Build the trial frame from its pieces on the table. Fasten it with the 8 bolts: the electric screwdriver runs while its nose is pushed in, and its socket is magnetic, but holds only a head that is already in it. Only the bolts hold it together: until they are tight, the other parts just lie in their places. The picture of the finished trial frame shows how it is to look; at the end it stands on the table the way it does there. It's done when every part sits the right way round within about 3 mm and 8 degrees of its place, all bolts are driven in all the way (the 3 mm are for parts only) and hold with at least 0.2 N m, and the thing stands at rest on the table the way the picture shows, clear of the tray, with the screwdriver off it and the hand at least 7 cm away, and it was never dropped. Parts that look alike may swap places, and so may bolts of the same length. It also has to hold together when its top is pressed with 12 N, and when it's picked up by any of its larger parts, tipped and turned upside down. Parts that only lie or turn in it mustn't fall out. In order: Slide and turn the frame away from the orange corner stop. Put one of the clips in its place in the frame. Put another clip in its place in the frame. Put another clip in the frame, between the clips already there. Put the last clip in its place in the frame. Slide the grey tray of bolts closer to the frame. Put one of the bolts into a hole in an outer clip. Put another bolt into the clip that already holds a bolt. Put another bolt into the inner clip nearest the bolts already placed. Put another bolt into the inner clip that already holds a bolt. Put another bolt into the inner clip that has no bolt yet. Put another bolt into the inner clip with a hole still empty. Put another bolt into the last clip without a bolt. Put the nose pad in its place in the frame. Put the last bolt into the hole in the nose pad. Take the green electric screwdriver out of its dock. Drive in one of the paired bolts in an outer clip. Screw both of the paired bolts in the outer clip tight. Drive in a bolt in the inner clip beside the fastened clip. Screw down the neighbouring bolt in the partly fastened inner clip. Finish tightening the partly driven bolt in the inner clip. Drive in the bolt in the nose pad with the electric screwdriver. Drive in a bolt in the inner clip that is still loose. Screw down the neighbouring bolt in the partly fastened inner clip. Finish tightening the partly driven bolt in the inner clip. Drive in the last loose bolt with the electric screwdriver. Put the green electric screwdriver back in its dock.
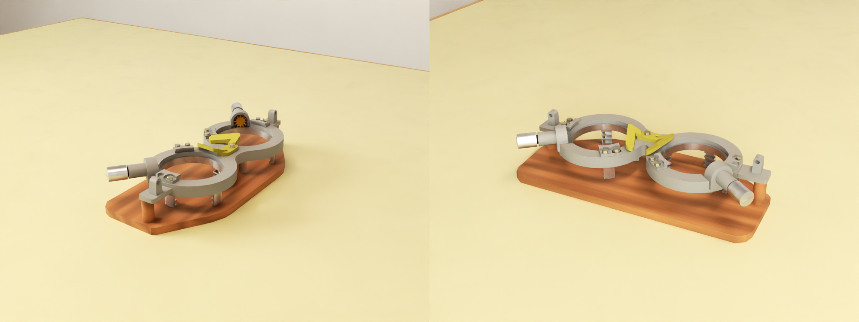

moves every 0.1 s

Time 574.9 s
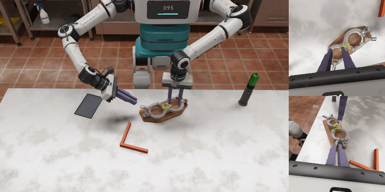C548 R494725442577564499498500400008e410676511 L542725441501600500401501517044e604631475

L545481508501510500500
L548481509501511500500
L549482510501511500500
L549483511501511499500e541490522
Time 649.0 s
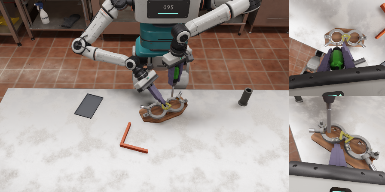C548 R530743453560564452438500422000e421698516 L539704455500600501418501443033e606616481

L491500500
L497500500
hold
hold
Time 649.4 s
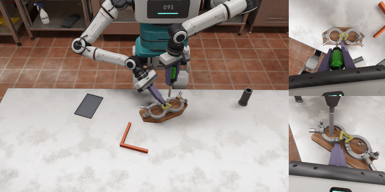C548 R530743453560564452438500422000e421698516 L536704456500600501418500443033e604616481

hold
hold
hold
hold
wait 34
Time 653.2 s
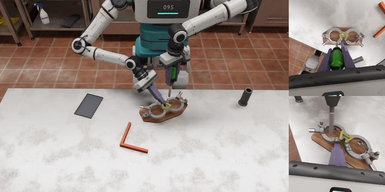C548 R530743453560564452438500422000e421698516 L536704456500600501418500443033e604616481

hold
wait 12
L499500499
L497501498
L496503497
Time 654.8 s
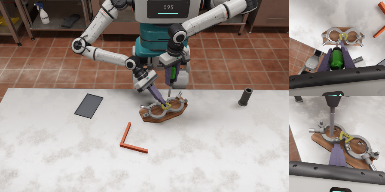C548 R530743453560564452438500422000e421698516 L536705456500600501418500443033e604616480

L495505497
L496506497
L498505498
L500503499
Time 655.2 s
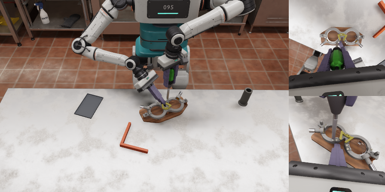C548 R530743453560564452438500422000e421698516 L534707455500600501418500443033e602618479

L500501499
hold
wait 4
L500501499
hold
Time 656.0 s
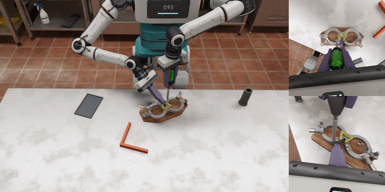C548 R530743453560564452438500422000e421698516 L534708455500600501418500443033e602618479

L500502500
hold
hold
hold
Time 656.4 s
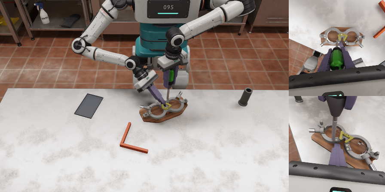C548 R530743453560564452438500422000e421698516 L534708455500600501418500443033e602618479

L500500499
hold
hold
hold
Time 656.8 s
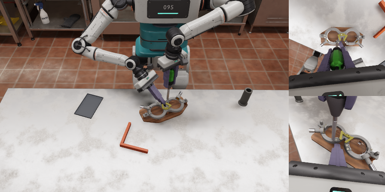C548 R530743453560564452438500422000e421698516 L534708455500600501418500443033e602618479

hold
L500501499
hold
L500501498
hold
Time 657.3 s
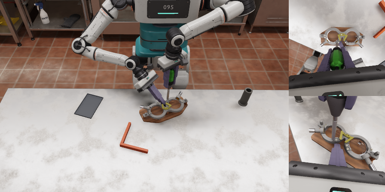C548 R530743453560564452438500422000e421698516 L534708455500600501418501443033e602618479

hold
hold
hold
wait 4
L500501498
